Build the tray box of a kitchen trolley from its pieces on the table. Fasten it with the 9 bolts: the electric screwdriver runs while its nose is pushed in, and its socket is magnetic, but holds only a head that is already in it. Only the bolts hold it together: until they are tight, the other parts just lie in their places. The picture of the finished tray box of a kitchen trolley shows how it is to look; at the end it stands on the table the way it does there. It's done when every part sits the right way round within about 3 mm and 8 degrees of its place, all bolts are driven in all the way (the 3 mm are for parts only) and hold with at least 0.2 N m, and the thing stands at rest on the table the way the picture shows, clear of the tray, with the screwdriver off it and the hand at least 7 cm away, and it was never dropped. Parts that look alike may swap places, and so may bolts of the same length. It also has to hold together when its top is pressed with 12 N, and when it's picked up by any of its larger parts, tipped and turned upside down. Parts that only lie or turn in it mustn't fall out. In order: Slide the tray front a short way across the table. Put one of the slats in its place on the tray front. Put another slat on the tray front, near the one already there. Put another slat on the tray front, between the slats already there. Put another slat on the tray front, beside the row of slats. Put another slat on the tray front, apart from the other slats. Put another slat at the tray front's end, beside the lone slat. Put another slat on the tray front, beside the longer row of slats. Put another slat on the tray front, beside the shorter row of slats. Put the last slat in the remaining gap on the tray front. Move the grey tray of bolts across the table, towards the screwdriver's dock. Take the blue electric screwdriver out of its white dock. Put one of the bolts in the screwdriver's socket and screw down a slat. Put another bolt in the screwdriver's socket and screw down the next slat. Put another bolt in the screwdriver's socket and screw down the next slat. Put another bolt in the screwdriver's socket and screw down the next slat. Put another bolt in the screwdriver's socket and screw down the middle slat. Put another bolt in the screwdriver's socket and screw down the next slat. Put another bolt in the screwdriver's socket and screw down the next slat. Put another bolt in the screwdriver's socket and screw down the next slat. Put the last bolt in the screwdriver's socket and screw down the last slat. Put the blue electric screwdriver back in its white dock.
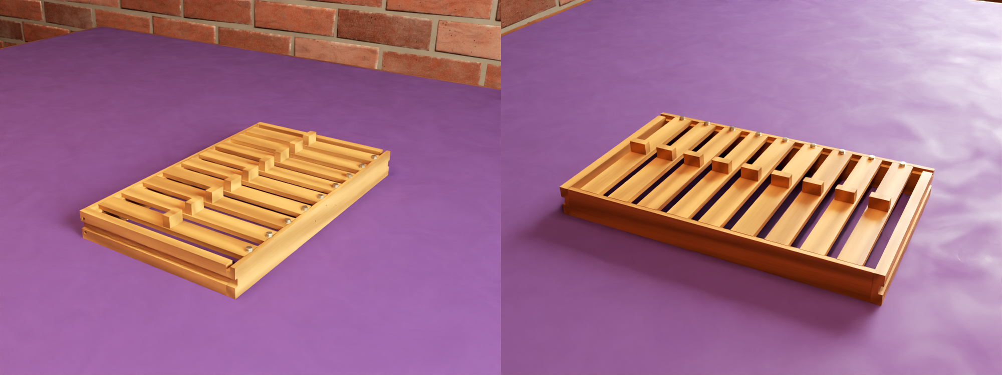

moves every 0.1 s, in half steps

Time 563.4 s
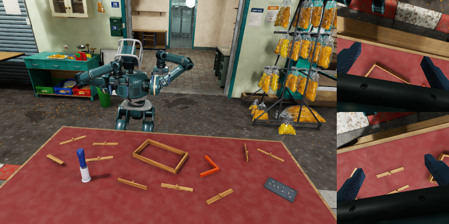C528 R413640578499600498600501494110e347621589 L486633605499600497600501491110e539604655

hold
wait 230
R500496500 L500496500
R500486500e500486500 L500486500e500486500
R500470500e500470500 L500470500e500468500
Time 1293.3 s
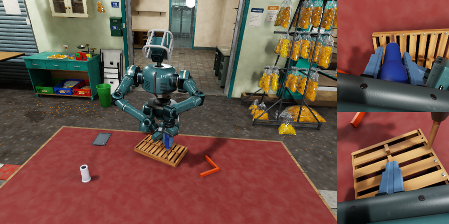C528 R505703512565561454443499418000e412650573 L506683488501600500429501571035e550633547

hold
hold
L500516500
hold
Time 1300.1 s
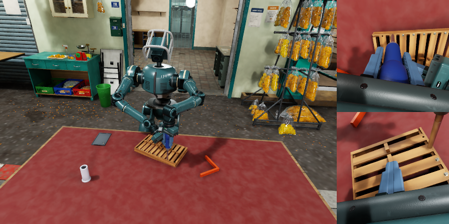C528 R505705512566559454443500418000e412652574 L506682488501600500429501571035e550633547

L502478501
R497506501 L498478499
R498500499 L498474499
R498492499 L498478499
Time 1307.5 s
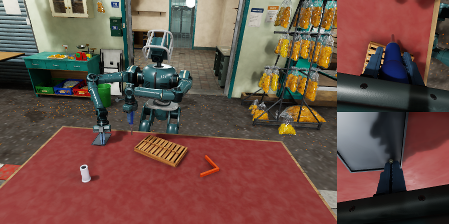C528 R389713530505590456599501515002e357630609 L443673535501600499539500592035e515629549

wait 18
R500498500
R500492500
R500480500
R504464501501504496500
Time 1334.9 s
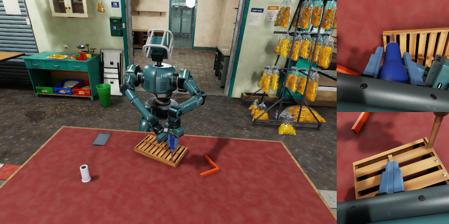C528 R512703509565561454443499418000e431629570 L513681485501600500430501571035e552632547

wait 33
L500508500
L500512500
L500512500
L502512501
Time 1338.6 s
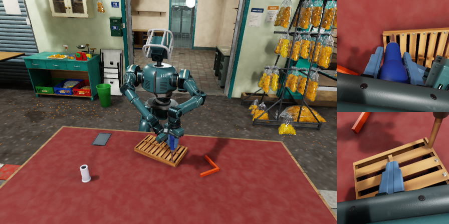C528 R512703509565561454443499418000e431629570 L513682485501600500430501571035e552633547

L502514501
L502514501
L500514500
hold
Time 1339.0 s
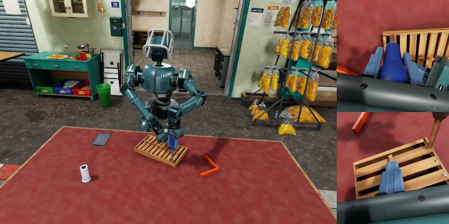C528 R512703509565561454443499418000e431629570 L513683485501600500430501571035e552633547

L500514500
L500516500
hold
hold
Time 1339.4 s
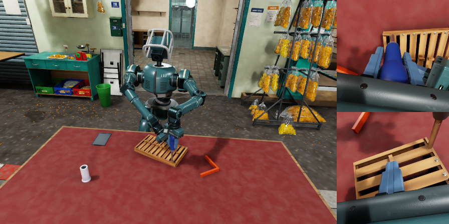C528 R512703509565561454443499418000e431630570 L513683485501600500430501571035e552633547

hold
L502516501
hold
hold
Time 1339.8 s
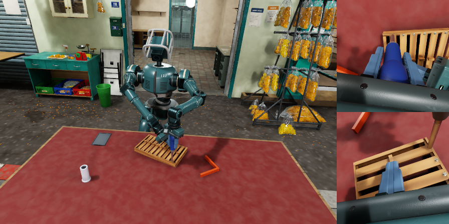C528 R512703509565561454443499418000e431630570 L513683485501600500430501571035e552633547

L500516500
hold
hold
hold
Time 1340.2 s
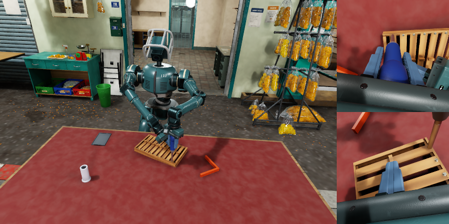C528 R512703509565561454443499418000e431629570 L513683485501600500430501571035e552633547

L502516501
hold
hold
L500516500
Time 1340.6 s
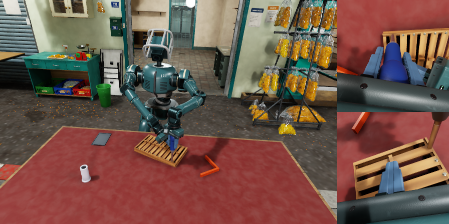C528 R512703509565561454443499418000e431629570 L513683485501600500430501571035e552633547

hold
L500516500
hold
hold
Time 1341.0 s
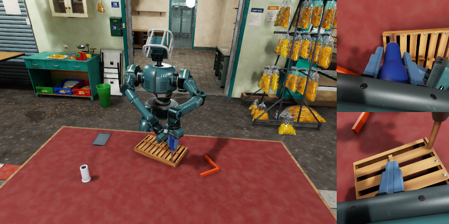C528 R512703509565561454443499418000e431629570 L513683485501600500430501571035e552633547

L502518501
hold
hold
L500516500
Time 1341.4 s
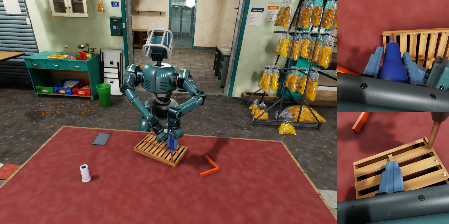C528 R512703509565561454443499418000e431629570 L513683485501600500430501571035e552633547

hold
hold
hold
hold
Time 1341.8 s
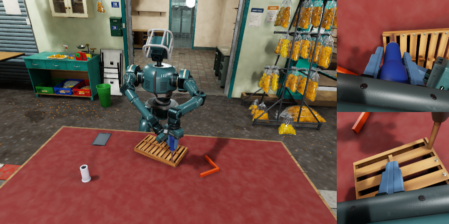C528 R512703509565561454443499418000e431629570 L513684485501600500430501571035e552633547

L502516501
hold
L500516500
hold
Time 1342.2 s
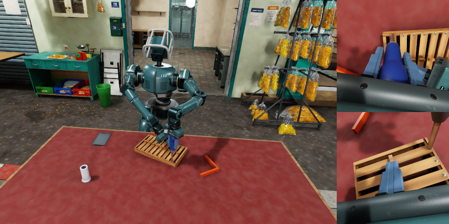C528 R512703509565561454443499418000e431629570 L513684485501600500429501571035e552633547

hold
hold
hold
hold
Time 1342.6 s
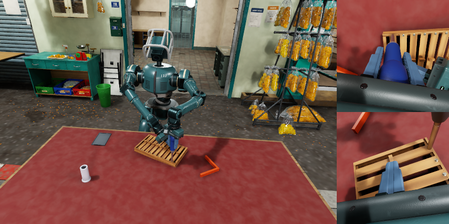C528 R512703509565561454443499418000e431629570 L513684485501600500430501571035e552633547

hold
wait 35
R501506498 L500512500
R499512497499500497500 L502508501
R499514497 L502504501
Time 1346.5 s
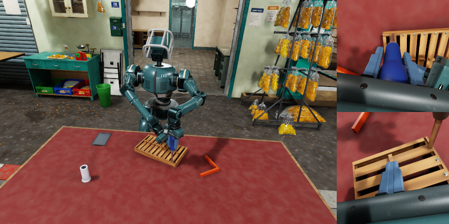C528 R512704509566560454443500418000e431631570 L513683485501600500430501571035e552633547

R498514499 L500500500
R500512500 L500498500
L500496500
L500494500
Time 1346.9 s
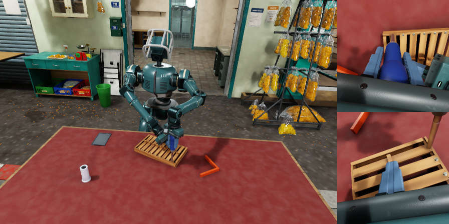C528 R512705508566559454443500418000e430633570 L513683485501600500430501571035e552633547

L500490500
L500484500
L500478500
R501506503 L500476500
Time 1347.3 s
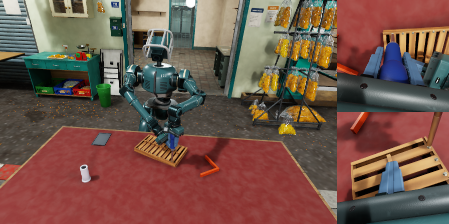C528 R512705508566559454443500418000e430633570 L513680485501600501430500571035e552632547

R501500503 L501474498
R501492503 L504474501
R499486502 L509476504500498500500
R490476500501500503500 L523478509500494500500
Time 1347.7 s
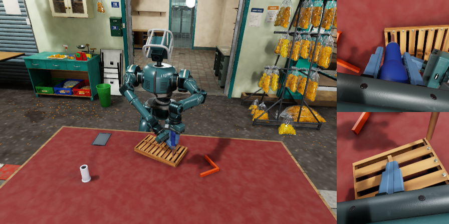C528 R512703508566560454443500418000e430631570 L515675485501600501429500570035e553629547

R477470501502500504500 L540476513500490500500
R456464501505500506500 L560474519500486500500
R432466504508500510500 L572476525500484500500
R416466503508500513500 L582482529500482500500
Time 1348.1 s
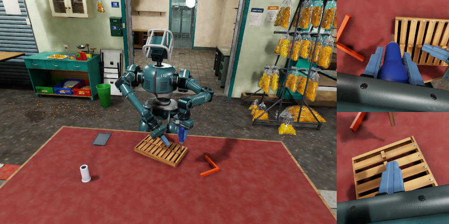C528 R500695509562566457443500418000e424620570 L528670490501600500422501562035e564628551

R407468505510500514500 L586486530500480500500
R403470507512500515500 L582486529500480500500
R402470506512500515500 L572486525503484499500
R402472506512498515500 L555488518503488499500
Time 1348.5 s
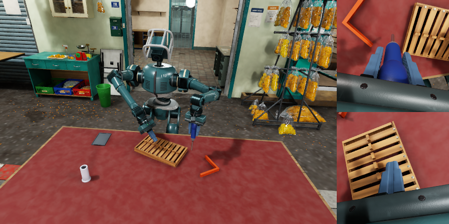C528 R480688510554575462442500418000e410610573 L544667496501600501414500551035e579628558

R399472506512498515500 L539490514500492500500
R400470509510500514500 L520494509500496500500
R399466506510500514500 L508496503500498500500
R401468507512500515500
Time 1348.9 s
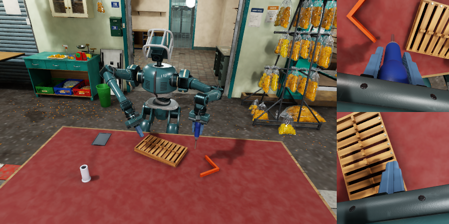C528 R459680511546583468443500418000e397604579 L548667497501600501413500549035e582628560

R402468508512500515500
R407468516512500515500e447492532
R411468524512500515500e442498535
R414470538512500515500e441494540
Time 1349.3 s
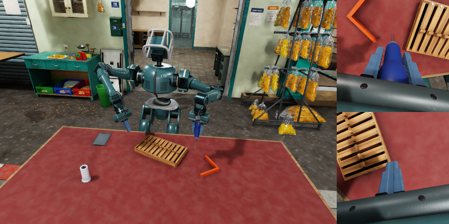C528 R439673515536590475443501418000e386602586 L548667497501600501413500549035e582628560

R420470554510500514500
R426472566510500514500e446486555
R429472573512500515500e443498558
R429474575512500515500
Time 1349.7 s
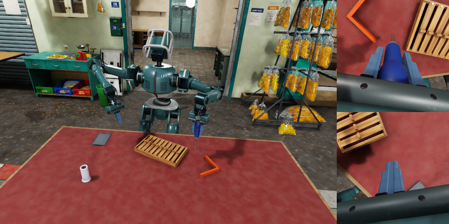C528 R423666529527595482443500418000e373600598 L548667497501600501413500549035e582628560

R430472574512500515500e454492561
R432472572512500515500e453504558
R430470571512500515500
R428470570512500515500
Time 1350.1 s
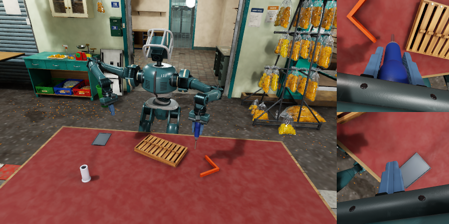C528 R409660544516598489442500418000e363599611 L548667497501600501413500549035e582628560

R430468571512498515500e467508560
R429468573512498515500
R425470575512500515500
R430470571512500515500
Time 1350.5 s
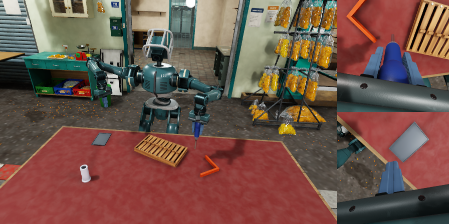C528 R393653559505600496443500418000e356601626 L548667497501600501413500549035e582628560

R438472562511500512500
R453480548510500510500
R469486532507500507500
R483492518504500505500
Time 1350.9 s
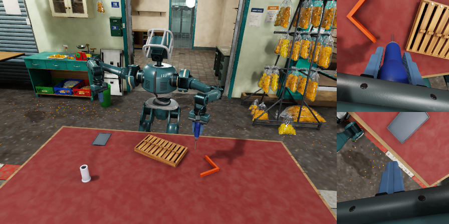C528 R385648568499600502443501418000e353604634 L548667497501600501413500549035e582628560

R493496507
hold
hold
hold
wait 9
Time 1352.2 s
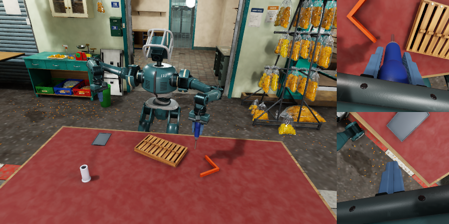C528 R384648568498600502443501418000e353604635 L548667497501600501413500549035e582628560

B501498497
B502493487
B504485473
B506478460
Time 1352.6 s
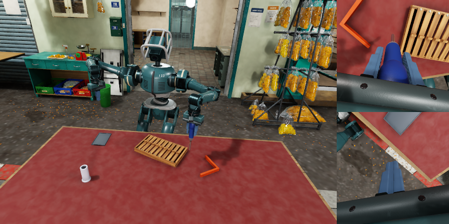C528 R376648573498600502438501421000e350604640 L536667494501600501415500553035e576628556

B508472451
B508468444
B508467442
B508468444
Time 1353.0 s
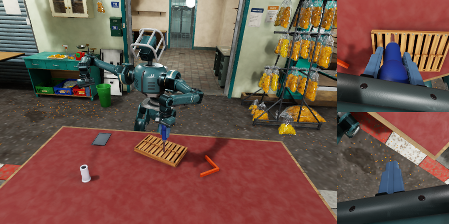C528 R351648592499600503426501433000e337604661 L495667487501600501425500567035e546628542

B508472449
B506477457
B504483469
B502491484
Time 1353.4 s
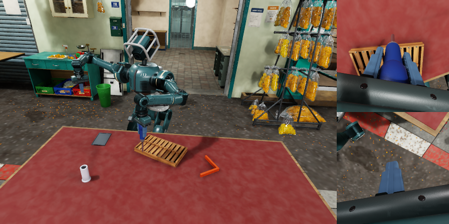C528 R336648608499600502419501442000e329604680 L467667487502600501434501575035e521628535

B502496491
B506493484
B512484467
B517475451
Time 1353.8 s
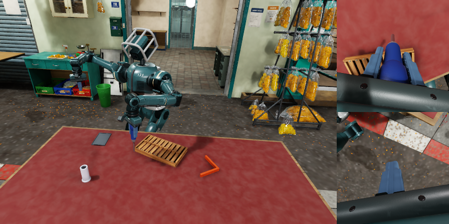C528 R328648615499600503415501447000e326604686 L451667485501600501439500579035e511628531

B520470440
B521468435
B520468436
B518471442
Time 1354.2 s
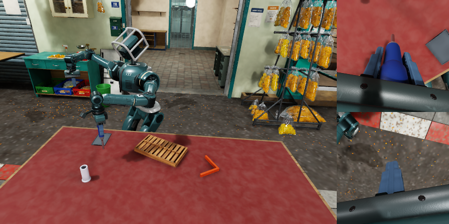C528 R308648640500600503407501464000e319604710 L403667490502600500455500589035e472628523

L502496501 B515477454
B510486470
B505494486
B505497489
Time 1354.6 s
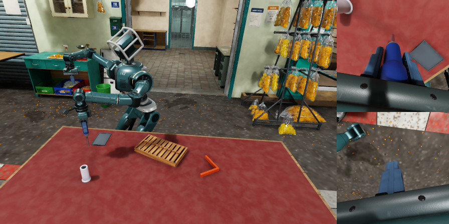C528 R301648652500600503404501472000e318604723 L384667494502600500462501593035e450628522

B511493477
B519485458
B526479444
B530476436
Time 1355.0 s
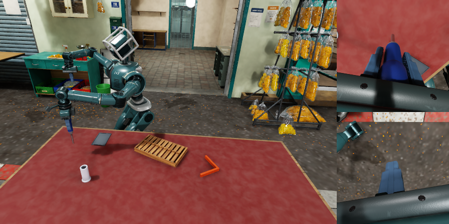C528 R291648668500600503401501485000e317604734 L353667501501600500475500597035e427628520

B531476434
B529478438
B524481447
B518486461
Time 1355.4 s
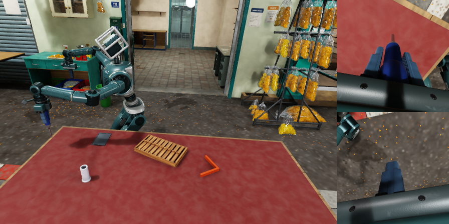C528 R281648692501600502400501502000e319604754 L313667517502600500492500600035e388628523

B510492479
hold
hold
hold
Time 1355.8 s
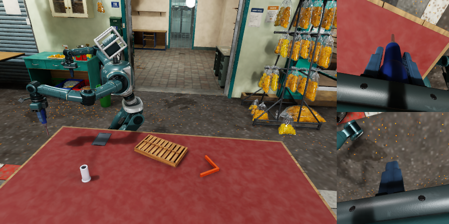C528 R280648695501600503400501504000e319604757 L309667519501600500494500600035e380628524

hold
hold
hold
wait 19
L501498498
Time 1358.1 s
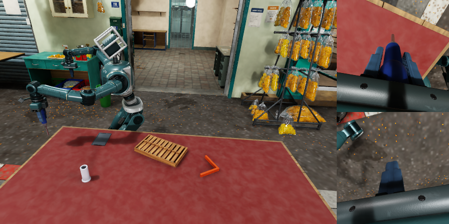C528 R280648695501600503400501504000e319604757 L308667519501600500494500600035e380628524

L509498494500498500500
L520496485500494500500
L536494472500490500500
L553492458500486500500
